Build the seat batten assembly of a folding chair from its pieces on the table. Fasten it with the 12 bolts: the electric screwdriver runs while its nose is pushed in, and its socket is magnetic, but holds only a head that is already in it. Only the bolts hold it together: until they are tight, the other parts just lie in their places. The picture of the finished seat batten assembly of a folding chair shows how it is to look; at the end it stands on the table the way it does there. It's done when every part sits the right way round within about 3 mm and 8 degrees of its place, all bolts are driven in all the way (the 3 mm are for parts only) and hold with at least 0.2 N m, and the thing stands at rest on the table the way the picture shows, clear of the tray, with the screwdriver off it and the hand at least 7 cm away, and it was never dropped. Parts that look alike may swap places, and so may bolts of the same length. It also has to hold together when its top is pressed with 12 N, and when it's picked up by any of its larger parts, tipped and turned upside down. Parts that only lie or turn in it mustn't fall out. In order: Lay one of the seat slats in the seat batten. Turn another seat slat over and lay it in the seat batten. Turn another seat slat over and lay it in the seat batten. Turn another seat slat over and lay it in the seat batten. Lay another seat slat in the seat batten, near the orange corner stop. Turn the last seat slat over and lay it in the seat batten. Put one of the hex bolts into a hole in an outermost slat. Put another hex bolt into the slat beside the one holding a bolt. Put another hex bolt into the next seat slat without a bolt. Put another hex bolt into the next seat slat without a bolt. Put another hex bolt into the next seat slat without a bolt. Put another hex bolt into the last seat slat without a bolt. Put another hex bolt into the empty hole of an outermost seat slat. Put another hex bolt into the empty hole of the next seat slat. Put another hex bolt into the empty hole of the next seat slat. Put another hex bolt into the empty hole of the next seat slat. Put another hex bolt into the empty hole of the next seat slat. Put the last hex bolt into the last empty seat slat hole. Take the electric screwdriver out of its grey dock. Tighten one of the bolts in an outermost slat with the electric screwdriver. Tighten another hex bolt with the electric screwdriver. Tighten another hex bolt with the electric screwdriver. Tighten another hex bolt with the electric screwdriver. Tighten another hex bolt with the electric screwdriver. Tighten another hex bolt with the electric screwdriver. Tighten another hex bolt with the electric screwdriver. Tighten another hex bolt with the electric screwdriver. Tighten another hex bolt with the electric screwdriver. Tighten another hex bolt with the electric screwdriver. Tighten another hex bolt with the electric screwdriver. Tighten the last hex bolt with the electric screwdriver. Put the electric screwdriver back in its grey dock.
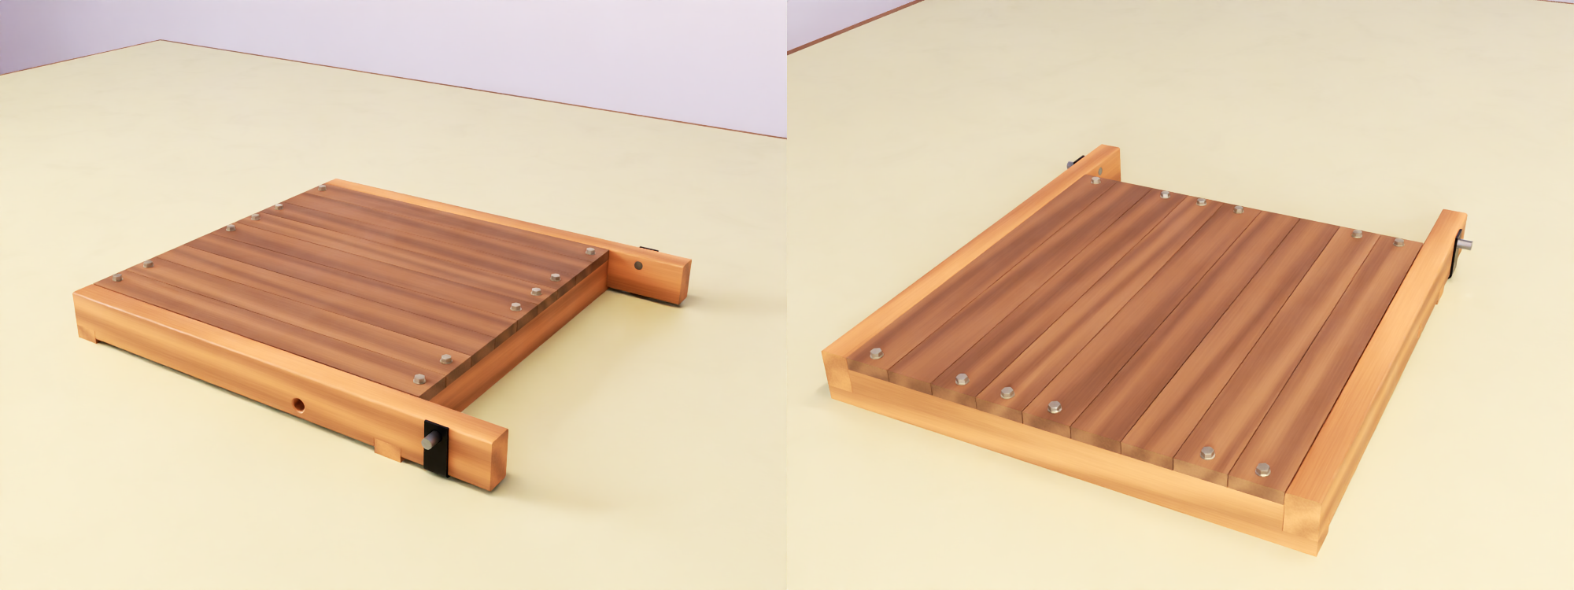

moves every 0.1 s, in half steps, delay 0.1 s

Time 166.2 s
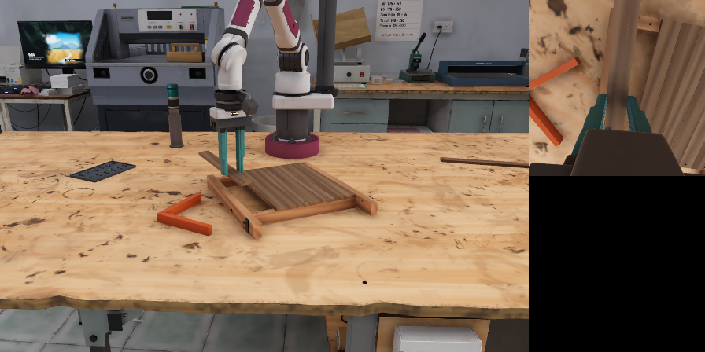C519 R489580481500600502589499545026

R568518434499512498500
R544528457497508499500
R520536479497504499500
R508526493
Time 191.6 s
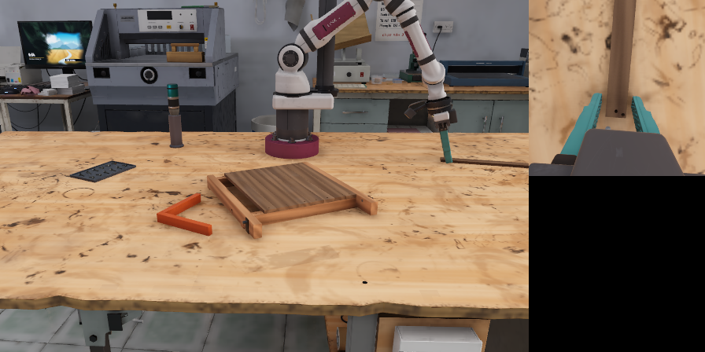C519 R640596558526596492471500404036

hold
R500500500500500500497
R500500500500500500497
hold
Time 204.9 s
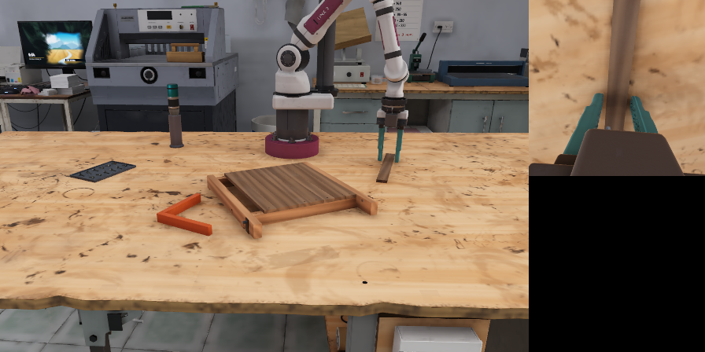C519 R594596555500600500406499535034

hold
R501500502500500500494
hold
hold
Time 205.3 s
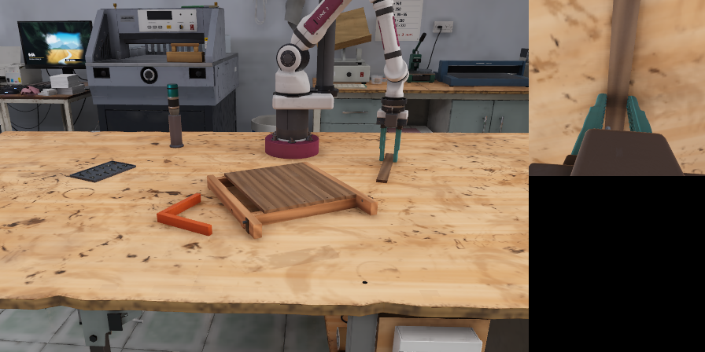C519 R594596555500600500406499535027

hold
R500500500500500500494
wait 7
R500490500
R500470500
R492450495500498500500
R477432486501496502500
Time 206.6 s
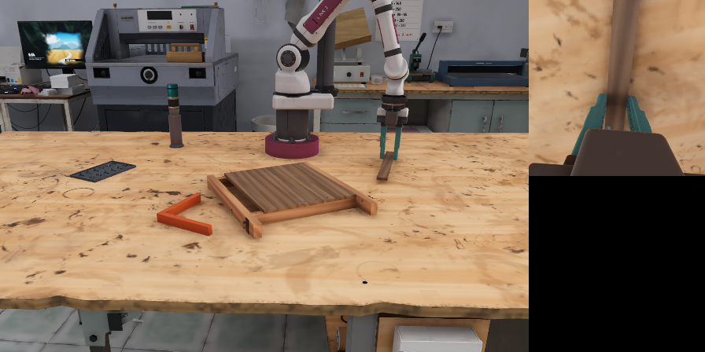C519 R595593555500600500406500535026

R453436472501492502500
R429462459499486503500
R412486450499484503500
R405496447499482503500
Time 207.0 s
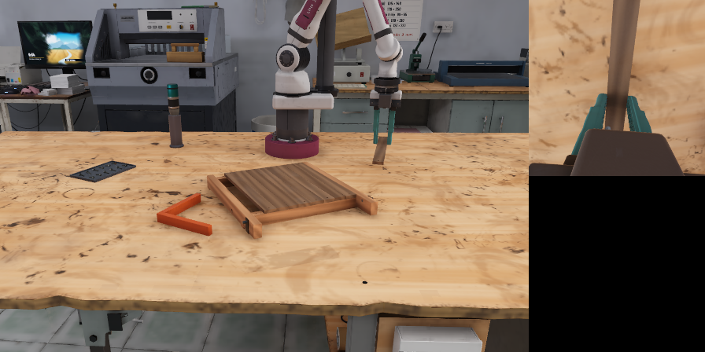C519 R586581550501600501404500529026

R403500446498482504500
R403500446498482504500
R404498445498482504500
R404498445498482504500
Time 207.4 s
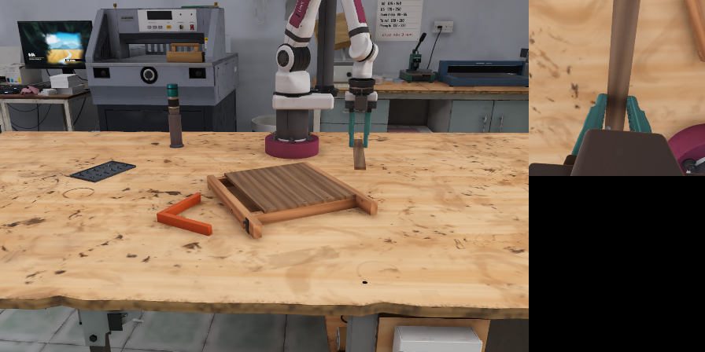C519 R566581539501600501401501516026

R403500446498482504500
R403500446498482504500
R403498446499482505500
R402498445497482507500
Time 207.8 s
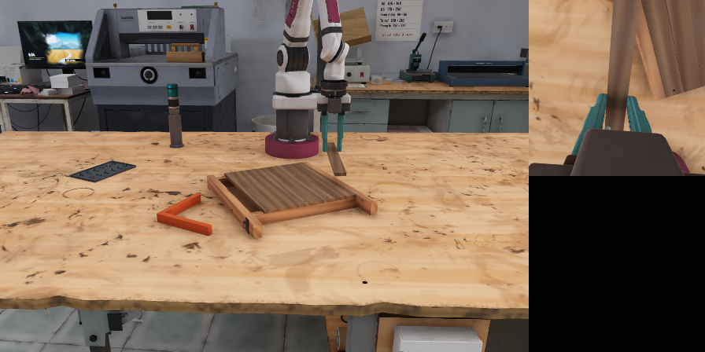C519 R547581528502600501400502503026

R403498446498482504500
R403498446498482504500
R403500446499482505500
R403500446499482505500
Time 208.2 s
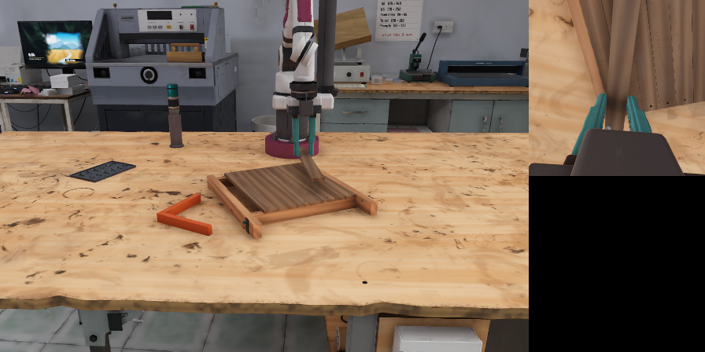C519 R527580517502600501401502490026

R403498446498482504500
R403498446499482503500
R403500446499480503500
R402500445499480503500
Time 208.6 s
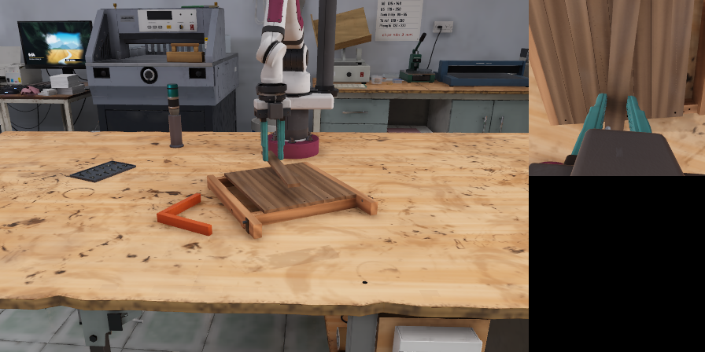C519 R507580505501600501403501477026

R405502447498482504500
R412512450498484504500
R431524462498488504500
R461534477
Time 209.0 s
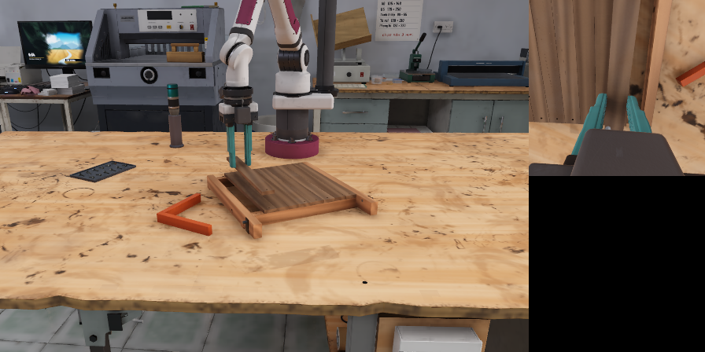C519 R488581495501600501407501464026

R485532490
R496518498500498500500
R500504500500498500500
R500500500
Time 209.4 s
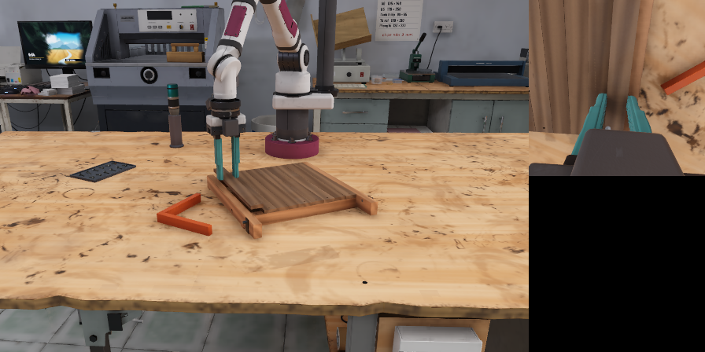C519 R483586492500600500408500461026

hold
hold
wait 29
R500502500498500504500
R499504498496500509500
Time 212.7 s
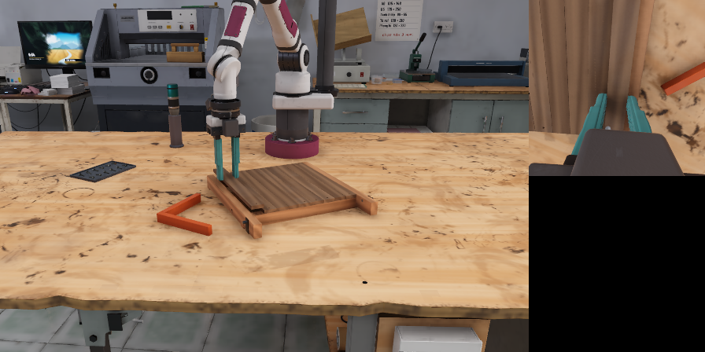C519 R483586492499600500408499461026

R498506497496500512500
R498506497496500512500
R499504498
R500504500
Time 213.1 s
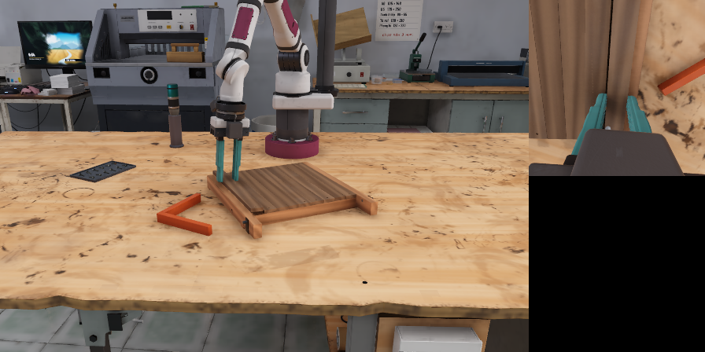C519 R483588491491600497408491461026

hold
R503502501
hold
R503500501
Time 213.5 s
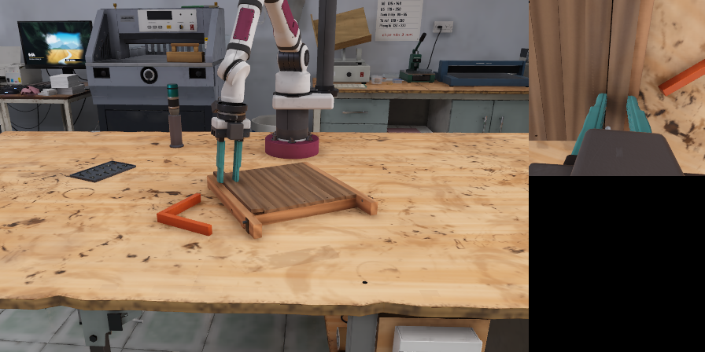C519 R483588491491600497408491461026

R503500501501500497500
R502500499501500495500
R500502500502500492500
R498504501504500491500
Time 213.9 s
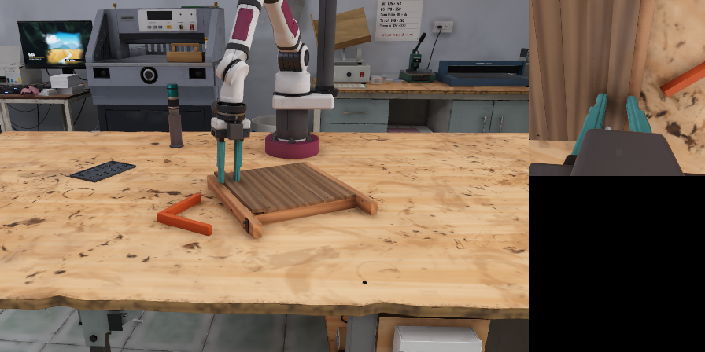C519 R484588491494600498408493461026

R498504501503500493500
R499504498501500495500
hold
R500502500502500499515
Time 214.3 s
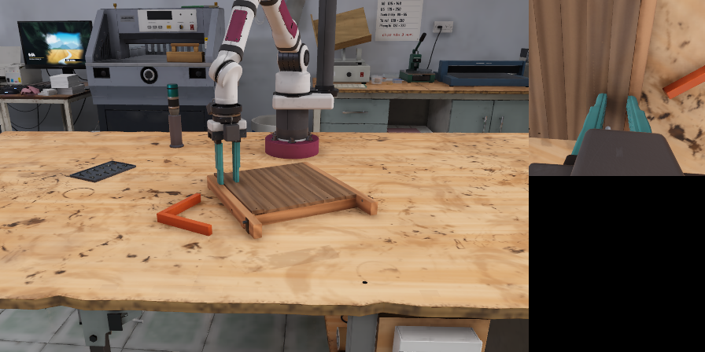C519 R483589491499600500408499461026

R500502500500500500506
R500502500500500500500
hold
R500502500500500500494
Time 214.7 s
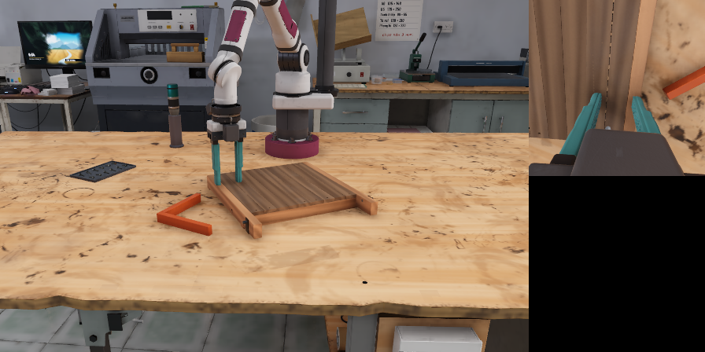C519 R483589491499600500408499461034

hold
hold
hold
hold
R501502502500500500503
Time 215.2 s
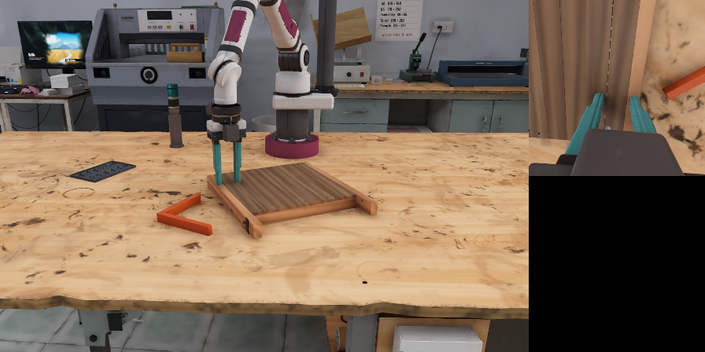C519 R483589491499600500408499461034

R501502502500500500503
R500502500500500500495
hold
hold
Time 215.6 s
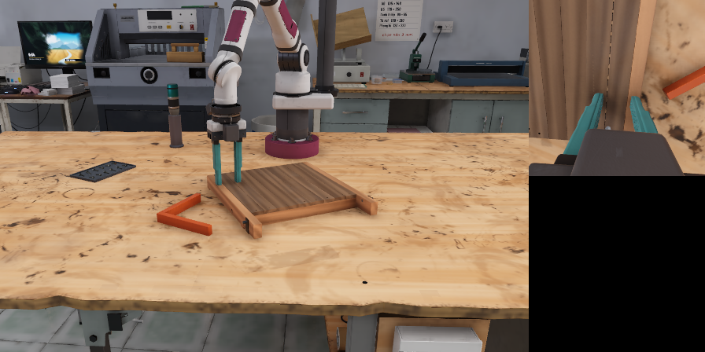C519 R483589491499600500408499461032

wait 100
R498494501
R495474503503500501500
R481462507507496503494
R452466517516488507500
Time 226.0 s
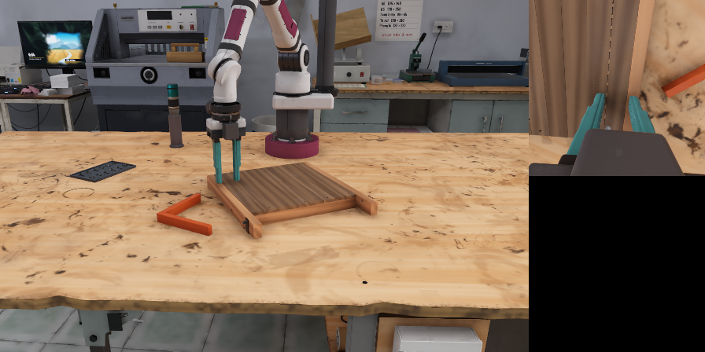C519 R483587492499600500408499461032

R426480528523482512494
R411492535528480516494
R408500537529478518494
R408504537530478519494
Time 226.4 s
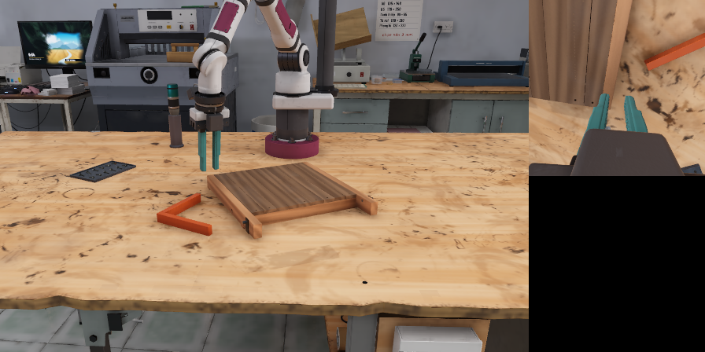C519 R470582497491599514413499451020

R406504538528478520495
R406504538527476521500
R406502538526476524500
R407502535524478525500
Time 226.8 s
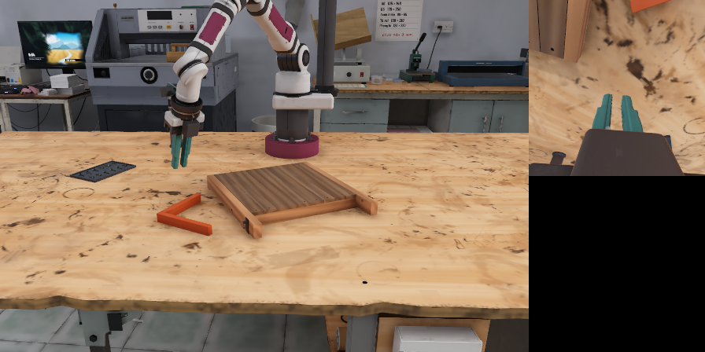C519 R450583504476592530422500437012

R407502535524478525500
R407504535524476528500
R408504537522476529500
R408502537522476529500
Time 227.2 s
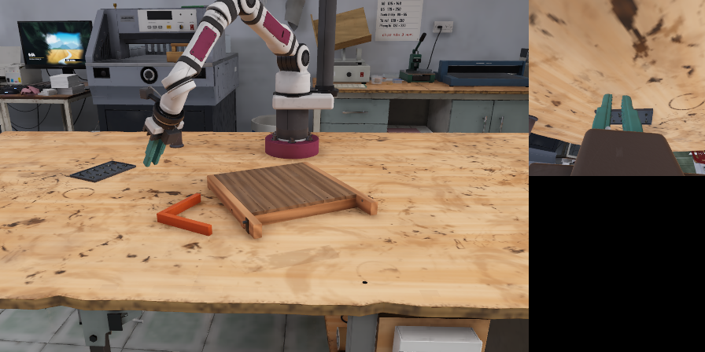C519 R431583512456580540433500426012

R407502535519476528500
R407502535517476529500
R409508536517478529500
R415518533516480527500
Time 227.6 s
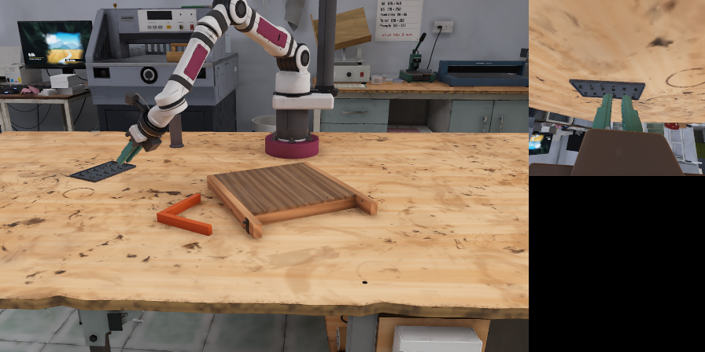C519 R411584520435564541446500416012

R429530529511482522500
R453536519505490513500
R477532509
R492520502
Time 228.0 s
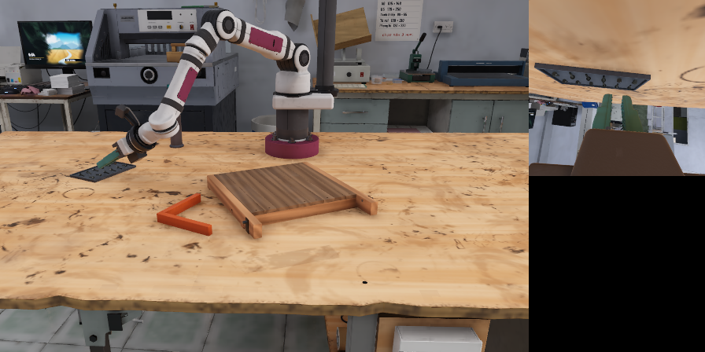C519 R397589526423551539455500411012

hold
R500502500500498500500
hold
hold
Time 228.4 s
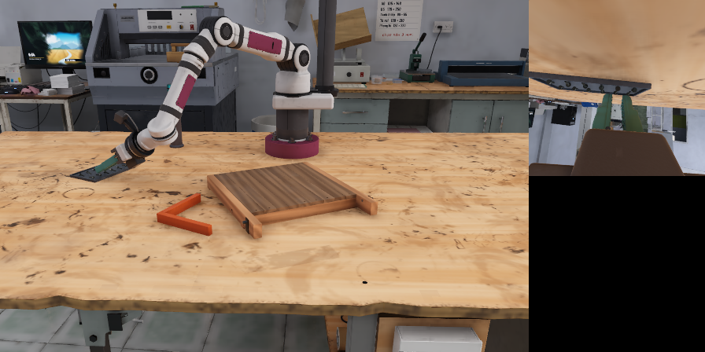C519 R396592526422550538456500410012

hold
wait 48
R495504503
R489510504
R490514503
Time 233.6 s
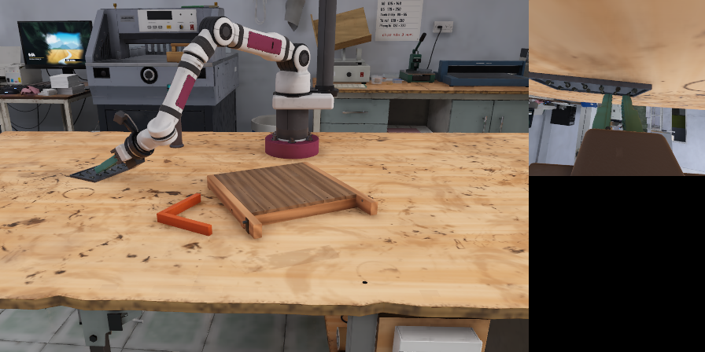C519 R395592527422550538456500410012

R493512504
R497510502
R498508501
R500506500
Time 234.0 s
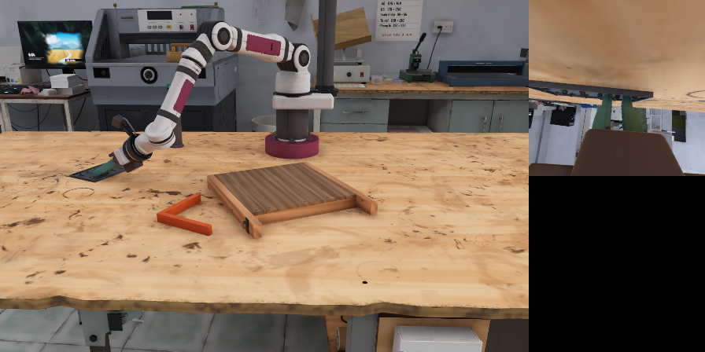C519 R394595527422550538456500410012

R500504500500502500497
hold
hold
R501504502499500498497
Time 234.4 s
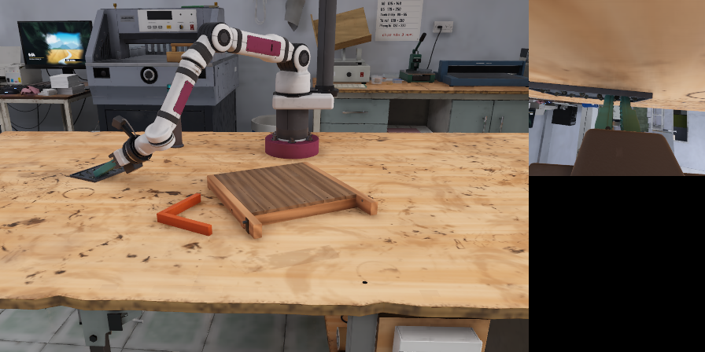C519 R394595527422549539455500411008

hold
hold
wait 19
R501492502
R501472502
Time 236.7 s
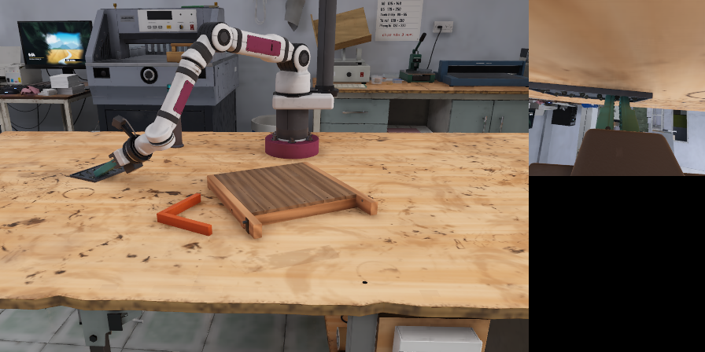C519 R394595527422550539455499411006

R518454499497498495500
R547448500493494485500
R574458500489492478500
R596476501488490472500
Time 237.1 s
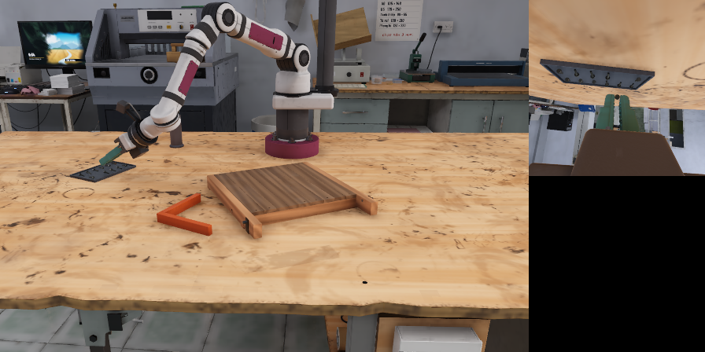C519 R400586527424556534458499409006

R605490500489490469500
R608494501488488468500
R608496501489488467500
R610496501488490465500
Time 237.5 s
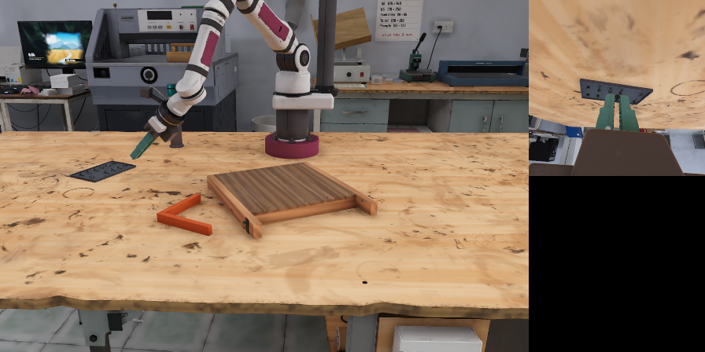C519 R422583527435573522467498406006

R610496501490490464500
R609496502491488466500
R608498501491488466500
R609498500492488463500
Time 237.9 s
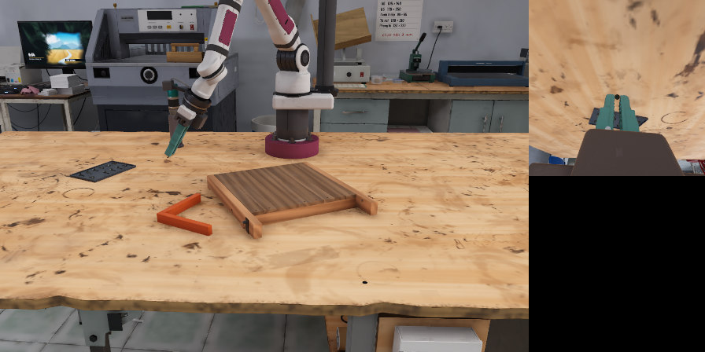C519 R445582527452587511475498403006

R609498500493488462500
R610498501495488464500
R609498500493488465500
R609496500495488464500
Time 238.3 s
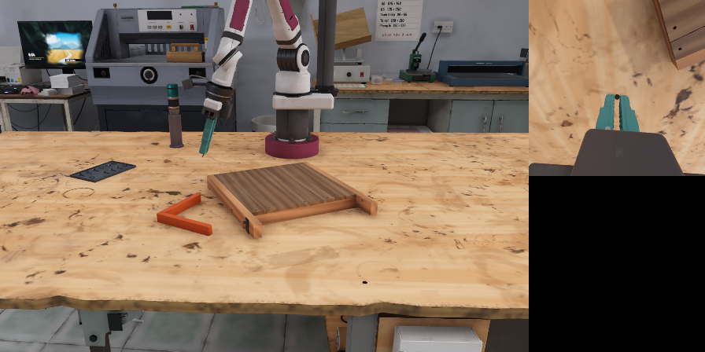C519 R468581527474596503483499402006

R611496499495486464500
R611496499496486463500
R609496500496488463500
R611496499498488462500
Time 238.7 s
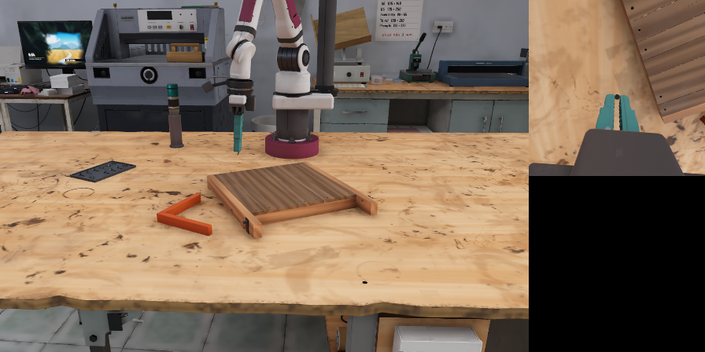C519 R490579528497600499492499400006

R611494499498486462500
R612494500498486462500
R607498499498488462500
R602508499500488465500
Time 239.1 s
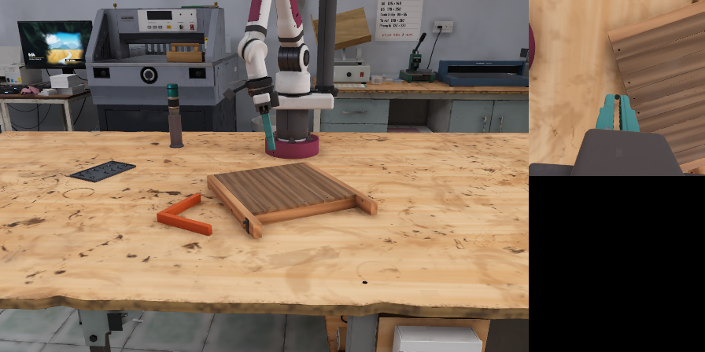C519 R513578528522598499500499400006

R577518500500490472500
R542530500
R515528498499500491500
hold
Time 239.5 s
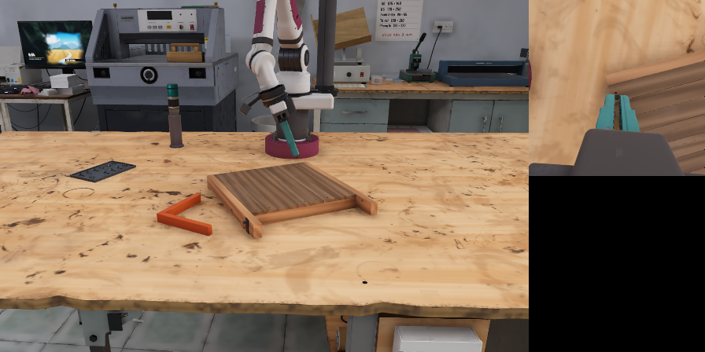C519 R526583528536593501506498400006

R500502500499500498500
R500500500
hold
hold
hold
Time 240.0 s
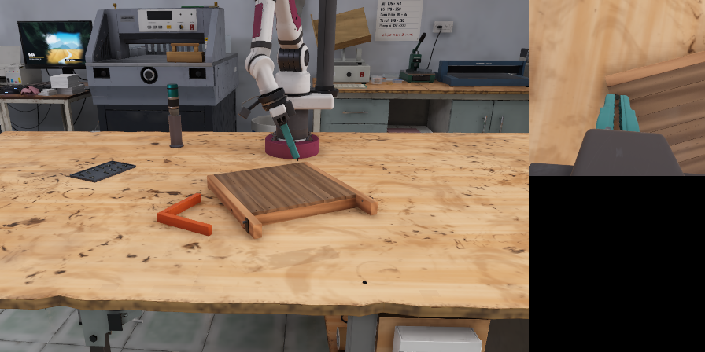C519 R526584527537593500506498400006

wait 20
R501504502
R502506503
R501508502
R500506500
R500506500
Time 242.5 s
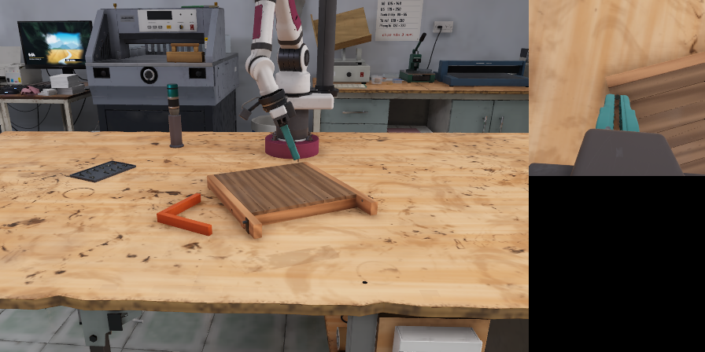C519 R526585528537593500506498400006

hold
R503504501
hold
R503502501
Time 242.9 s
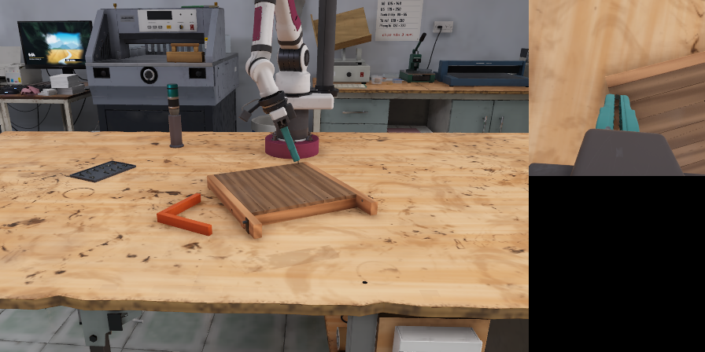C519 R527586528537593500506498400006

R503502501
R500502500
R500504500
hold
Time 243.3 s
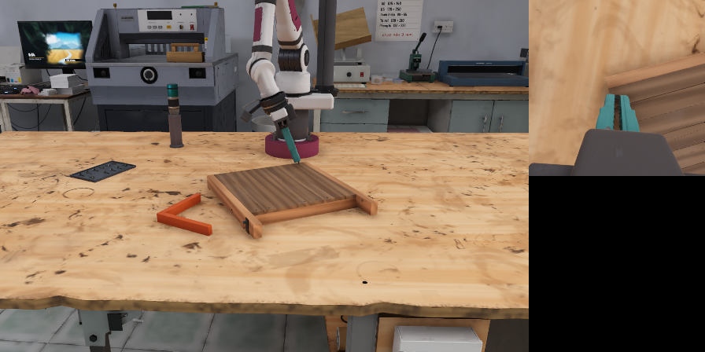C519 R527586528537593500506498400006

hold
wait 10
R500504500
R500506500
R500508500
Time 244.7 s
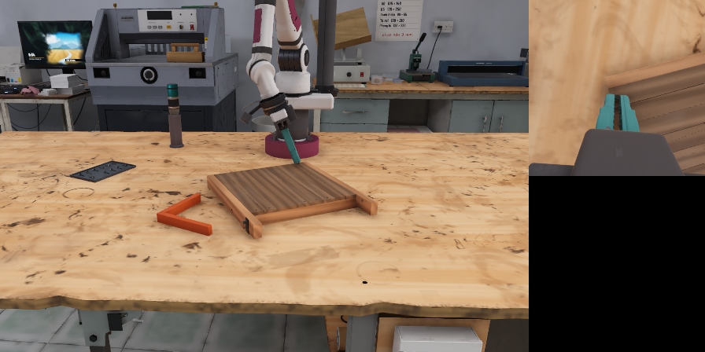C519 R527587528537593500506498400006

R500506500
R500504500
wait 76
R500502500500500500506
R500500500
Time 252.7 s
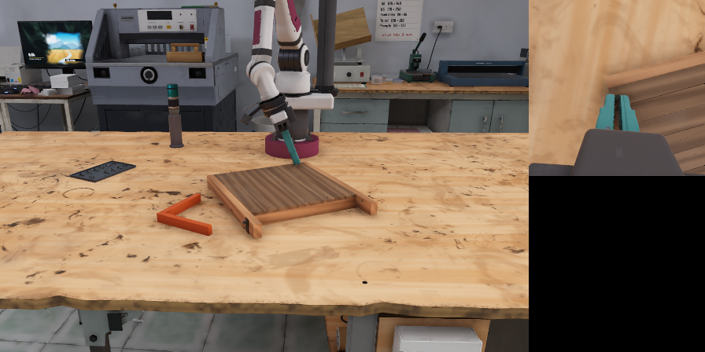C519 R527588528537593500506498400006

R500498500
R497480499
R491464501499502503500
R460468503500506512500
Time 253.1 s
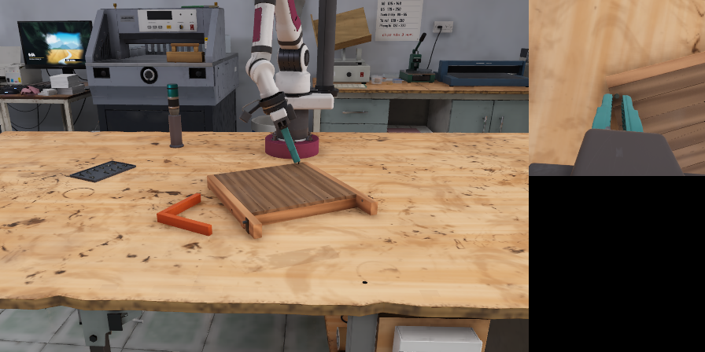C519 R526585528537593500505498400012

R424482509502510522500
R401492510501514529500
R394498510501514532500
R391502509502514534500
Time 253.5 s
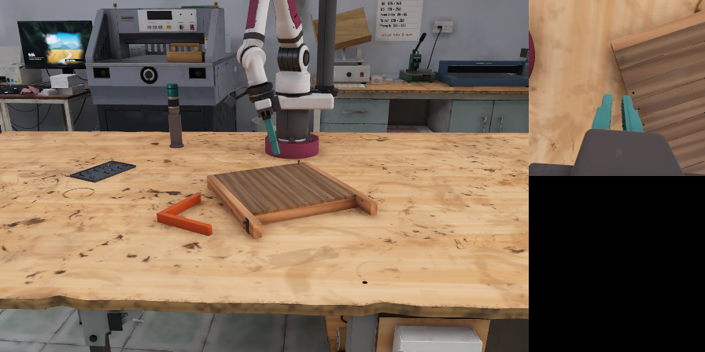C519 R511582529522597497498498400012

R390504510503516533500
R390502510504516535500
R390502510505514536500
R391502509507514535500
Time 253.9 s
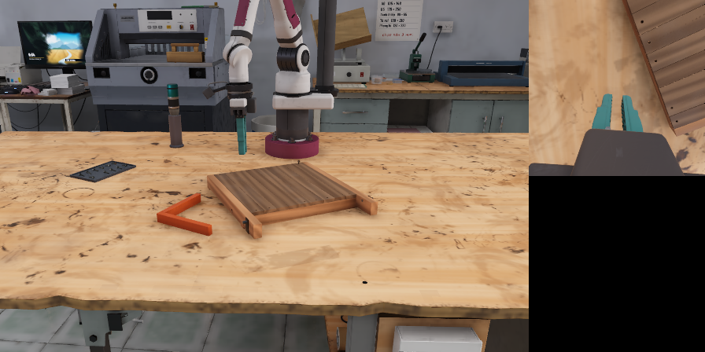C519 R488582532500600498487498401012

R391500509506516534500
R390500510506516534500
R390500510509516534500
R389498509510514536500
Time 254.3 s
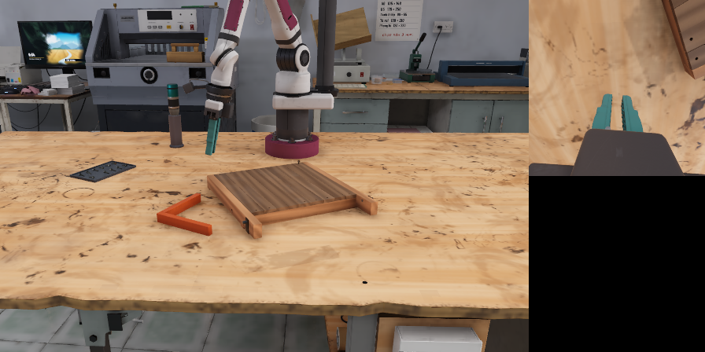C519 R466583534478598504477499403012

R389498509510514536500
R389498509511516533500
R389498509511516533500
R390498508511514533500
